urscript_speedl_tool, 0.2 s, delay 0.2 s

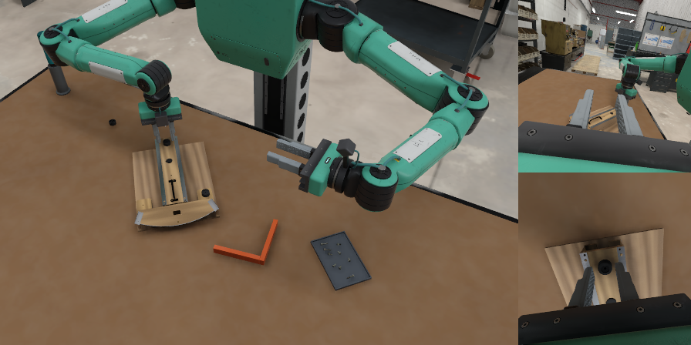R -274 958 1045, 0 100 0, 97 0 23, 31. L 36 693 711, -88 0 47, 47 0 88, 33. Base. Camera 1034, 0 73 69, 100 0 0

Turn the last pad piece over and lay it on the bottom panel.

speedl(in_tool([0.000, 0.000, 0.000, 0.00, 0.00, 0.00]), a=5) # right
rq_move(184) # right
speedl(in_tool([0.000, 0.000, 0.000, 0.00, 0.00, 0.00]), a=5) # left
rq_move(180) # left
set_base([0.000, 0.000, 0.00])
